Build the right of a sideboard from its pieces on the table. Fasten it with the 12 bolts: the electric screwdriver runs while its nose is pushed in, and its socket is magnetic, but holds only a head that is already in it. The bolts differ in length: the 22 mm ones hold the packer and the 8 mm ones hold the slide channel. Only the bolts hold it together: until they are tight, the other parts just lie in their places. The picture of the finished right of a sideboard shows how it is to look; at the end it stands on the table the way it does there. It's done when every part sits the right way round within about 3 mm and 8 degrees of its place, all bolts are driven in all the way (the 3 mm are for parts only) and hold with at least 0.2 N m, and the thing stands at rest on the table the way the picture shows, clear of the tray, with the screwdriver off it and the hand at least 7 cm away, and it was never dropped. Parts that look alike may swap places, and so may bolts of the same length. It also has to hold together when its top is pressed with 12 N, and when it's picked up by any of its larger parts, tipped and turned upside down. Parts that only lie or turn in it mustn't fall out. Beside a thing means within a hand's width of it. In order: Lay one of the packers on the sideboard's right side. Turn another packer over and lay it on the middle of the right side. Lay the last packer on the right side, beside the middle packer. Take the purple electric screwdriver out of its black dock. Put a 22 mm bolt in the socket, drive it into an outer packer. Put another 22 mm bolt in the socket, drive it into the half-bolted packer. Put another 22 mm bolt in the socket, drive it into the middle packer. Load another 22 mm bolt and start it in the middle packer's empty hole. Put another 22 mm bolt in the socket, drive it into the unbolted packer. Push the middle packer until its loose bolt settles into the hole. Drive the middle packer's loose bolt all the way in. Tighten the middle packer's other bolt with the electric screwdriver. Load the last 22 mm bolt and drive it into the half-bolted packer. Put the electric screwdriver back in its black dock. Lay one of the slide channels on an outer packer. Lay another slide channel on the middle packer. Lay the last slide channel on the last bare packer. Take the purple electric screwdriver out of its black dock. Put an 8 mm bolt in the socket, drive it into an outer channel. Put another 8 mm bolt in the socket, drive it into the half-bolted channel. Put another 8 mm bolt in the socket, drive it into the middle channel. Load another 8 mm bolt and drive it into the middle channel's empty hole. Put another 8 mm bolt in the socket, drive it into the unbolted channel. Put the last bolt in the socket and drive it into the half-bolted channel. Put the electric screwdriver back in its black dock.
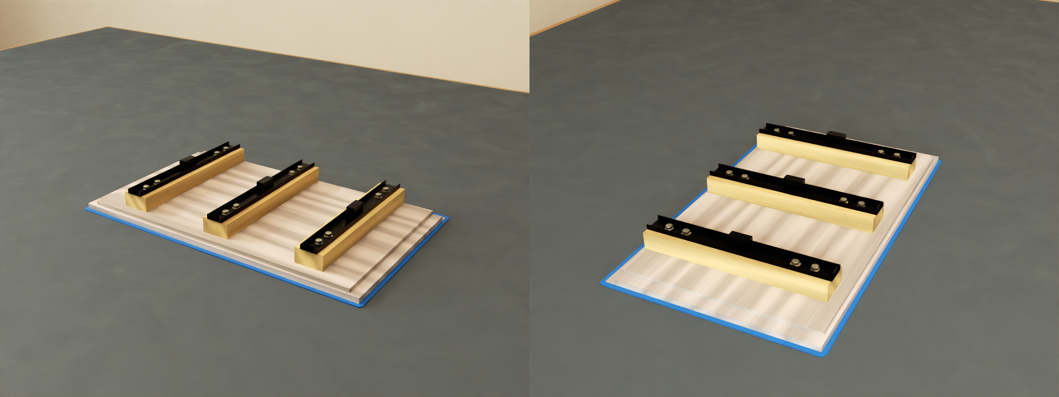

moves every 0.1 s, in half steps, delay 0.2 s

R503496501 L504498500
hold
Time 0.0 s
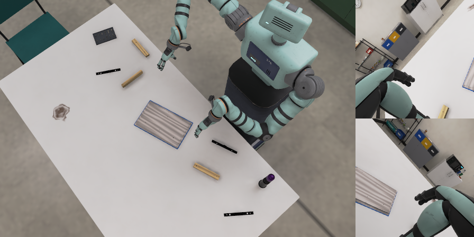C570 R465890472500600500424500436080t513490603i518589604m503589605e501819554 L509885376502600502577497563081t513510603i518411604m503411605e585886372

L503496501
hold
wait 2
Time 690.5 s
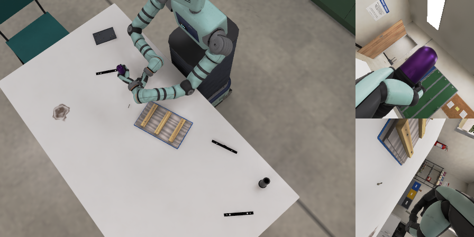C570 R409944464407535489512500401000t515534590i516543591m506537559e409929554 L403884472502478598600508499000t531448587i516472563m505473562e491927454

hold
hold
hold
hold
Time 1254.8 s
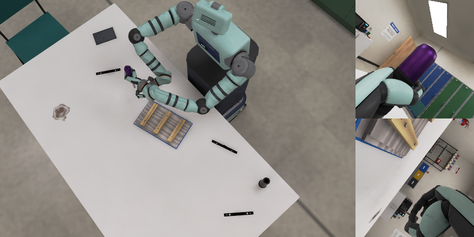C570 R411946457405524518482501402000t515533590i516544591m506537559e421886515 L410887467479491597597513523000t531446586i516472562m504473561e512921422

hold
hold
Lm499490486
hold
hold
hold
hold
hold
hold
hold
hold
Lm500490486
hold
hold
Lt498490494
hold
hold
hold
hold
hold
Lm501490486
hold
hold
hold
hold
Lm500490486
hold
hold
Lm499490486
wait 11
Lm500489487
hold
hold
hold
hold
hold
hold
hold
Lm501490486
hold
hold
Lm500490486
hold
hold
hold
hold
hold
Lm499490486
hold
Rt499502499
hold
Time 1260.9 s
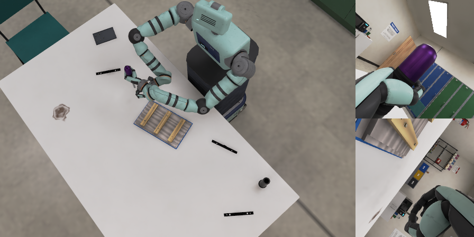C570 R411946457405524518482501402000t515533590i516544591m506537559e421886515 L410887467479491597597513523000t531447586i516472562m505473561e512921422

hold
Lm500490485
hold
Rt501501500
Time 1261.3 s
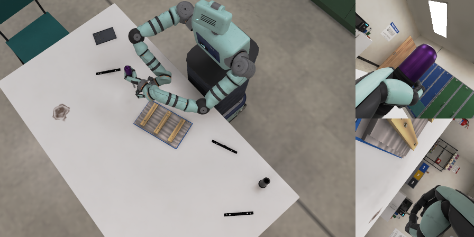C570 R411946457405524518482501402000t514533590i516544591m506537559e421886515 L410887467479491597597513523000t531447586i516472562m504473561e512921422

hold
hold
hold
hold
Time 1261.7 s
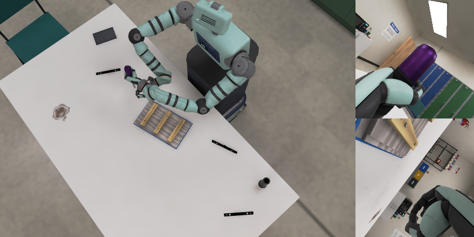C570 R411946457405524518482501402000t515533590i516544591m506537559e421886515 L410887467479491597597513523000t531447586i516472562m504473561e512921422

hold
hold
hold
hold
hold
hold
hold
hold
hold
Lm501490486
hold
hold
hold
Lt497490494m500490486
hold
hold
hold
hold
Lm499490486
hold
hold
hold
hold
hold
Lm500490486
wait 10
Lt498490493m501490486
hold
hold
Lm500490486
hold
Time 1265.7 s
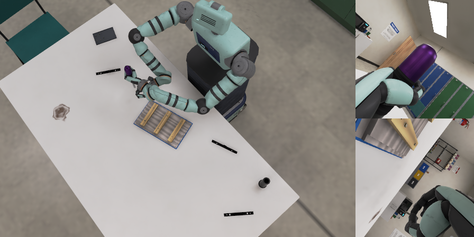C570 R411946457405524518482501402000t515533590i516544591m506537559e421886515 L410887467479491597597513523000t531447587i516472562m505473561e512921422

hold
Lt498490494
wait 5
L502514499503490501500m499490486
L496540493506476503500
L495550491506472503500
L497548495508476502500
L499536498505484502500
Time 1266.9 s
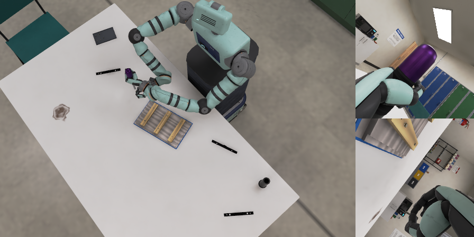C570 R411947457405524518482501402000t515533590i516544591m506537559e421886515 L408895466465486593592513536000t531447587i516472562m504473561e516928425

L501524502501492502500m500490486
L502512503
R503496501
L503496501499500498500
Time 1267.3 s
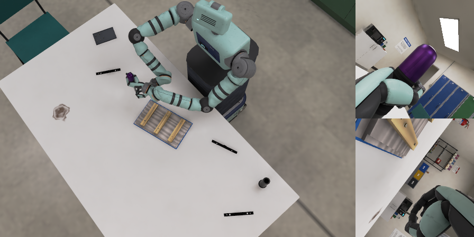C570 R411946457405524518482501402000t515533590i516544591m506537559e421886515 L407902465459483589589513544000t531447587i516472562m504473561e518933430

hold
hold
hold
hold
hold
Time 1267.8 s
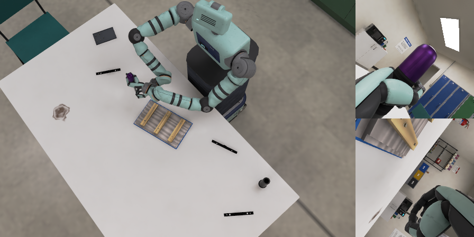C570 R411946457405524518482501402000t515533590i516544591m506537559e421886515 L407902465459483589589512544000t531447586i516472562m504473561e518933430

Lm501490486
hold
hold
hold
Lm500490486
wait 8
Lt497490493m499490486
hold
hold
hold
Lm500490486
hold
hold
hold
hold
hold
hold
hold
Lm501490486
hold
hold
hold
Lm500490486
hold
hold
hold
hold
hold
hold
Lt498490494
hold
hold
hold
Lm499490486
hold
hold
hold
Lm500490486
hold
hold
Li501490482
hold
hold
hold
Lm501490486
hold
hold
hold
hold
Li502490482m500490486
hold
hold
hold
L504496500
L503496498
hold
